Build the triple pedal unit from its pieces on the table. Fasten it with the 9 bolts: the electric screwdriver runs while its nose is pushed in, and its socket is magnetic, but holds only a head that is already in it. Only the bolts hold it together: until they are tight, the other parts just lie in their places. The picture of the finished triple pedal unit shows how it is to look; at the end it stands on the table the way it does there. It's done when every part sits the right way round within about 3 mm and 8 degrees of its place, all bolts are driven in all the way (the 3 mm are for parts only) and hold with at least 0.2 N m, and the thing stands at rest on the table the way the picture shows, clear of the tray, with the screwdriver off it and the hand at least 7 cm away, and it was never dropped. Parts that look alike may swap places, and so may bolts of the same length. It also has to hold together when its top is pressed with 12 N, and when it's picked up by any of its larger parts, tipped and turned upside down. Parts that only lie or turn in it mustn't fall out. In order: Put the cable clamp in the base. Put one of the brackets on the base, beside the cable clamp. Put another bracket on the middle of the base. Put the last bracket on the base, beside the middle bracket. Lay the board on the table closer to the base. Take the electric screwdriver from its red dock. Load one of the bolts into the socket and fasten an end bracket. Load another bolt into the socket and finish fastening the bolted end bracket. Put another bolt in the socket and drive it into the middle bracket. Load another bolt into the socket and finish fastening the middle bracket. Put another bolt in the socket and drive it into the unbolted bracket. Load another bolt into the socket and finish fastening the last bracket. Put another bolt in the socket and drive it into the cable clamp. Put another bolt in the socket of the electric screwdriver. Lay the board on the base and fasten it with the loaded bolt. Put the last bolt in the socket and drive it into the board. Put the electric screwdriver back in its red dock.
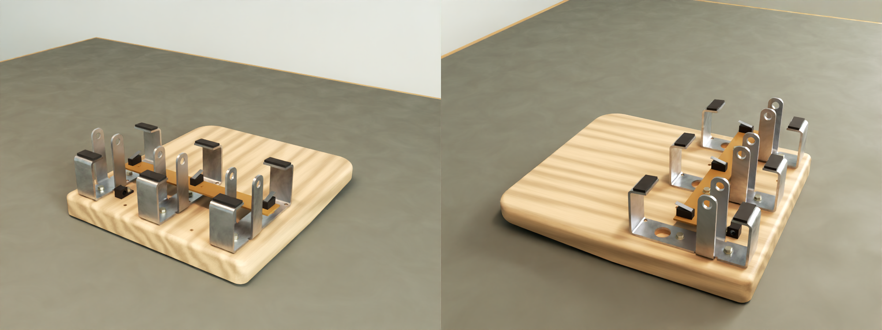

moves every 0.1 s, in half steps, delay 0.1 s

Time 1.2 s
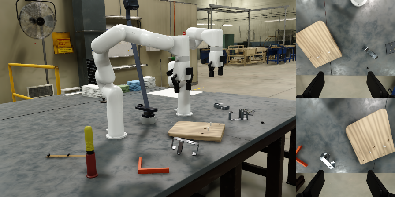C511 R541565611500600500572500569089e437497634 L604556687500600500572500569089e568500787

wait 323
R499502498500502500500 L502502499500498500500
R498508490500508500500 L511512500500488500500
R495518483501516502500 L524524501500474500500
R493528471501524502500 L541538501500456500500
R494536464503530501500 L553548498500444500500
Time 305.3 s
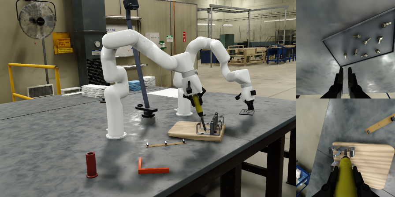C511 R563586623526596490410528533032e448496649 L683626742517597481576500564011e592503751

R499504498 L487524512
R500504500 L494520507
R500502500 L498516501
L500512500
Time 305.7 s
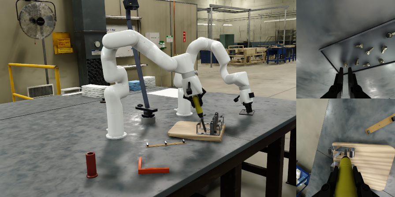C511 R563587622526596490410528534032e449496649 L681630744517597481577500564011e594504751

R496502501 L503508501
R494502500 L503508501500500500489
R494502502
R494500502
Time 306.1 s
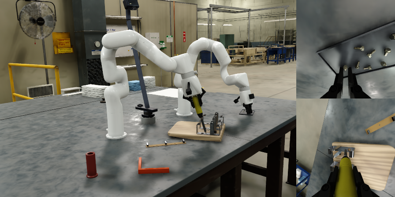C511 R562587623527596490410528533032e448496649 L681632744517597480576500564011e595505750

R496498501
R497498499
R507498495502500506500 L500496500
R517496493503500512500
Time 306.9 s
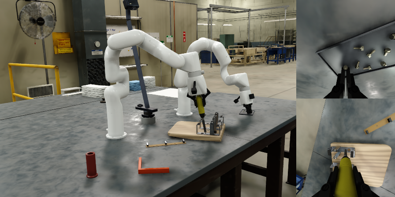C511 R567587621514599495407515535032e457497645 L681632745517597481576500565003e596505750

R530496488506500519500
R525496492504500516500
R515498494504500509500 L499502498
R507498497
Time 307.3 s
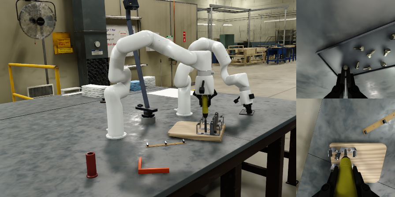C511 R573586619502600499406502535032e469501638 L681632745517597481576500565003e596505750

hold
R500498500498500501500
hold
R500498500
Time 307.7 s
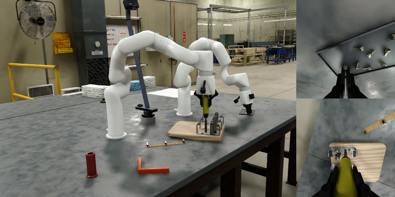C511 R574586618500600500406500535032e471502637 L681632744517597481576500565003e596505750

hold
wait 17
R500500500 L500488500
R500504500 L498470501
R500506500 L495458493502516499500
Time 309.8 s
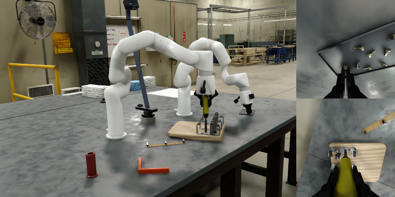C511 R574586618500600500406500535032e471502637 L681632744516597481576500564003e595504750

R499506498 L484458483505538502500
R499506498 L475470471510556503500
R497508499 L471480471512566502500
R497510499 L467490466510570503500
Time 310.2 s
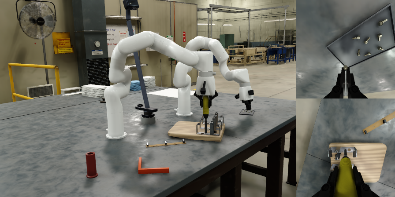C511 R574587618500600500406500535032e471502637 L678624741512597481589498545003e589501753

R499510498 L466490464510572503500
R499512498 L467494466512572502500
L468492468511572500500
R498512501 L468492468511572500500
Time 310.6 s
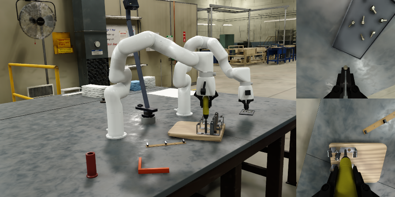C511 R574588618500600500406499535032e471502637 L672622735502599484600498500003e586500753

R498514501 L468490468511572500500
L468492468510572498500
L466492468509572496500
R497512499 L465492467508572493500
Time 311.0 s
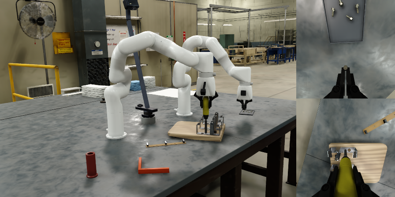C511 R574588618500600500406500535032e471502637 L664620727497600494583499444003e582499753

R497514499 L468492468505572491500
L470494467505570491500
L471492466505568491500
L470492467503570490500
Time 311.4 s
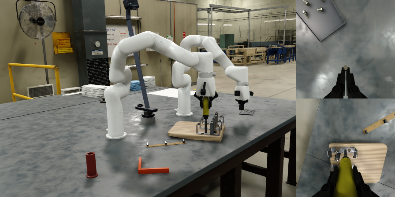C511 R574589618500600500406500535032e472502637 L657618720501600499543499410003e577498754

L470492467501572491500
R499514498 L470492467500570489500
L469490465498572490500
L470492467498570490500
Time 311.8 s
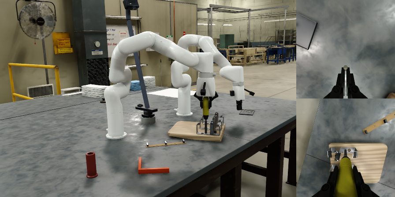C511 R574589618500600500406499535032e472502637 L651616713508600499492499400003e572496757

R497512499 L471492466496572489500
L469492465494572490500
L470492467493570492500
L466492464493572494500
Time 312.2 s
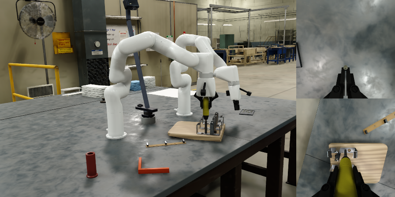C511 R574589618499600500406499535032e472502637 L645615706513599490443500418003e567496760

L467492466491572495500
L467492466490572496500
L469492465490570496500
L468492463490572497500
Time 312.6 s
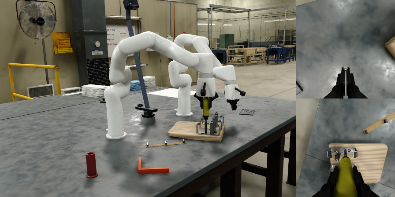C511 R574589618500600500406499535032e472502637 L638613698509597478409499458003e565496763

L469492465489572500500
L468490463489572500500
L467492466490572502500
L468492468490568502500
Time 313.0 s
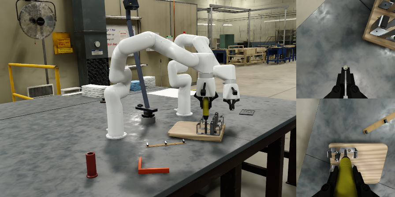C511 R574589618500600500406499535032e472502637 L631611691497595469400500509003e566496764

L472492473491562504500
L477494479493548503500
L483494485494536502500
L493496492496520501500
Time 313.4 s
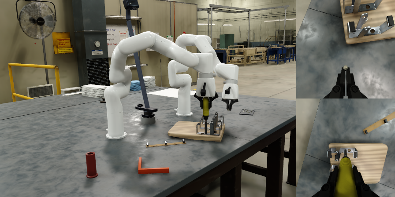C511 R574589618500600500406499535032e472502637 L625610685481593468414500551003e568496761

L497500497501508502500
hold
L500498500500500500500
hold
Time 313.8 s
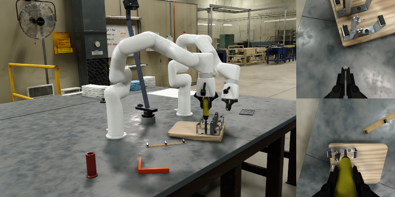C511 R574589618500600500406499535032e472502637 L624609683478592469419500559003e569496759

hold
hold
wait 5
R497506499
R497500499
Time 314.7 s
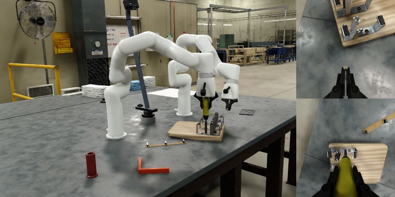C511 R574589618500600500406499535032e472502637 L624609684478592469419500559003e569496760

R499494498
R499490498
R499480498
R500464500
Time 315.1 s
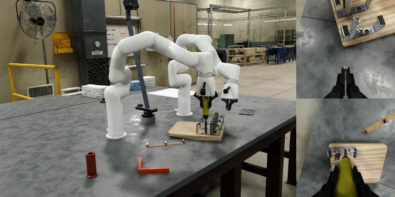C511 R574588618500600500406500535032e471502637 L624609684478592469419500559003e569496760

R500452500
R499454503
R500462500
R502468499
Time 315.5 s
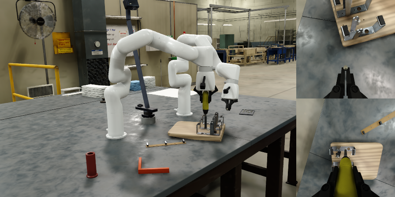C511 R573579618500600499406500535032e470501638 L624609684478592469419500559003e569496759

R501482502
hold
hold
R500498500
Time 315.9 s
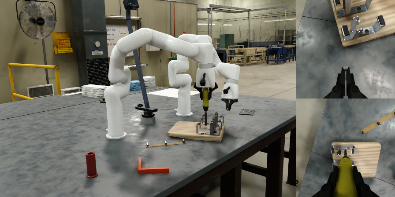C511 R574576618500600499406500535032e469501638 L624609684478592469419500559003e569496759

hold
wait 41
R500490500
R500474500
R502454506503502497500
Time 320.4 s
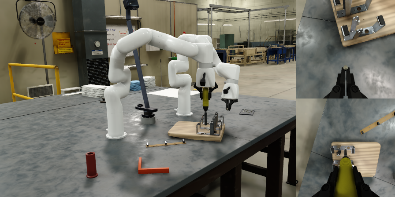C511 R573575618500600500406500535032e469501638 L624609684478592469419500559003e569496760

R507436519507504495500
R517430538513508488500
R529434562522512480500
R536448580529518475500
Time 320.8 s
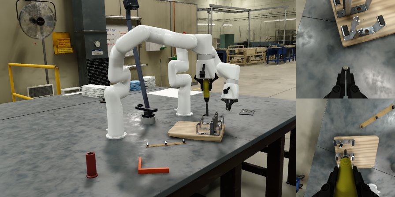C511 R576563624506600506408503539032e467500639 L624609684478592469419500559003e569496759

R539470588531520470500
R540494594530520468500
R541516596530520467500
R540536589528520467500
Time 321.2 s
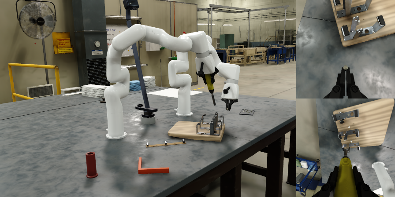C511 R584558643529592526416511554032e462498643 L624609684478592469419500559003e569496759

R536554578524518469500
R530562565519516473500
R528562553513514478500
R525554542509510486500
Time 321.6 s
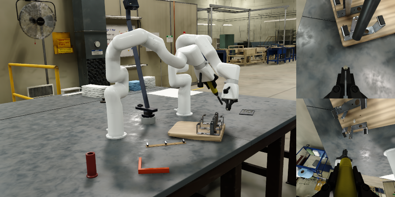C511 R592568659550579535426518565032e459497646 L624609684478592469419500559003e569496759

R522540528505506491500
R516522513
hold
hold
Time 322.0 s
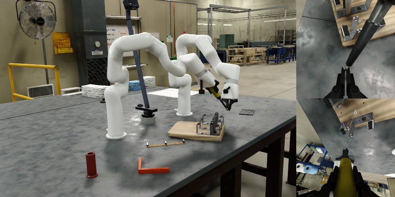C511 R596576664556575536430519569032e464499645 L624609684478592469419500559003e569496759

R501498497
hold
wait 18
L499498498
L495494498
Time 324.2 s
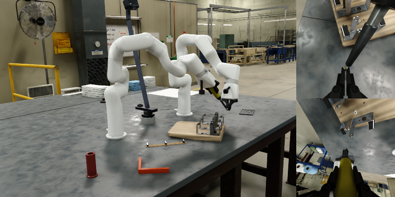C511 R596576664556575536430520569032e465499645 L624609684478592469419500559003e569496760

L492492497
L492492497
L495492498
L497492497
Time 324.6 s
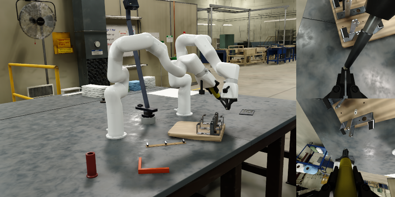C511 R596576664556575536430520569032e465499645 L623608683478592469419500559003e568496761

L497494497
hold
hold
hold
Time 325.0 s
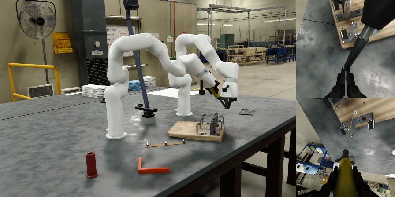C511 R596576664556575536430520569032e465499645 L622607682478592469419500559003e568496762

L498500501
L497500503
L495500504
L494502502
L496502501499502498500
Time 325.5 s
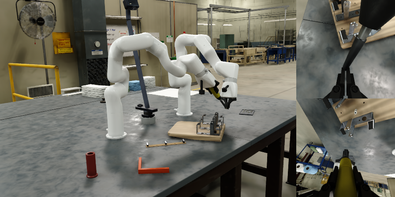C511 R596576664556575536430519568032e465499645 L621607683478592469419500558003e567496762

L499498503496506495500
L503496501492510490500
L502498499490514485500
L503500497489516483500
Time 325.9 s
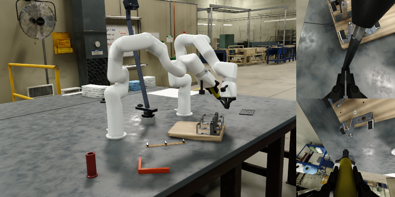C511 R596576664555575536429519568032e465499645 L621606683481592466422507562003e566496764

L502498495488518481500
L503498497490514487500
L501498497495508493500
hold
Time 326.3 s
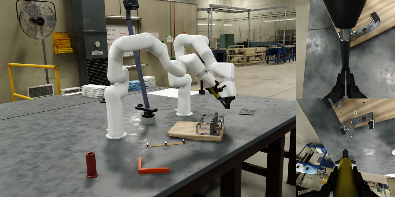C511 R596576664556575536430519568032e465499645 L622606682487591461431520570003e565496767

hold
hold
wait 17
L500502500500500500514
L500502500500500500505
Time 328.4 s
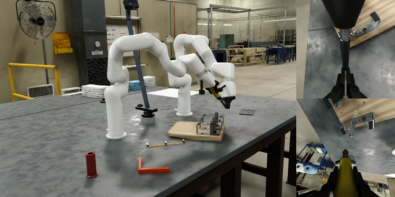C511 R596576664556575536430519569032e465499645 L622606682487591461431520570003e565496767

hold
hold
hold
L509506505
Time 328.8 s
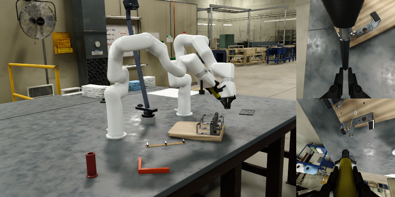C511 R596576664556575536430520569032e465499645 L622606682487591461431520570011e565496767

L515512511
L525520518
L528522521
L525518520
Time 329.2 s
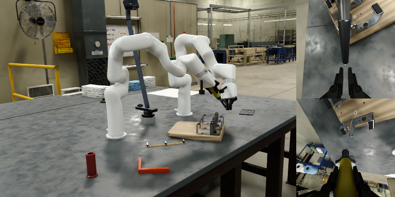C511 R596576664556575536430520569032e465499645 L625609685487591461431520570011e567496765

L516512513
L509506505
L503504503
hold
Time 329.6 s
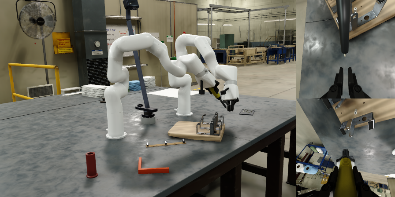C511 R596576664556575536430520569032e465499645 L628612687487591461431520570011e568496762

hold
hold
hold
hold
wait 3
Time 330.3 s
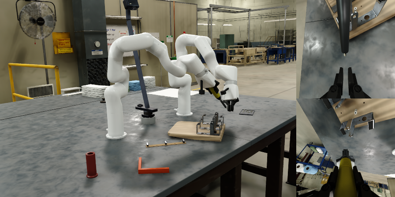C511 R596576664556575536430520569032e465499645 L628612687487591461431520570011e568496762

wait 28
R499496498 L501496502
R493490492 L504482509500496500500
R488482486498498501500 L509472518500490500500
R485476478494498502500 L517478521500474500500
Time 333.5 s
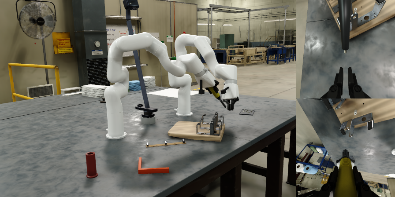C511 R595575663556575536430520568032e464499645 L629609689488591461430520568011e568496764

R484476476491496506500 L520492524501458502500
R481474469488494507500 L526502526501448502500
R477472460486494508500 L528504527501444502500
R475468449483494511500 L526508526501444502500
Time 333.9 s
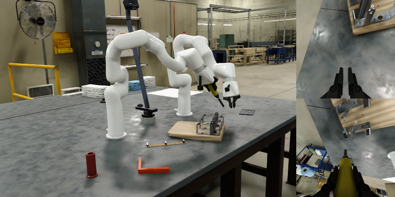C511 R592571659552579532427521565032e460497646 L633607693498591459415519548011e564496770

R476466451481492512500 L528504527501444502500
R475468449480492510500 L528506527501444502500
R475470449480492510500 L528506527501444502500
R476468451480492510500 L526510526501444502500
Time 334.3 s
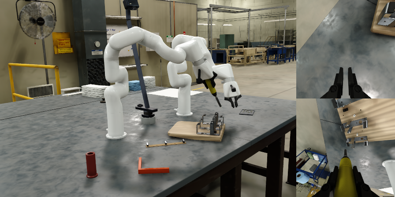C511 R586564647543588522422524557032e456497647 L640609700514592463402517504011e562496770

R479464452480492510500 L527508526501444502500
R477464449480492510500 L526508528501444502500
R475466448478490511500 L527506530501442502500
R472466447478490509500 L526508528501442502500
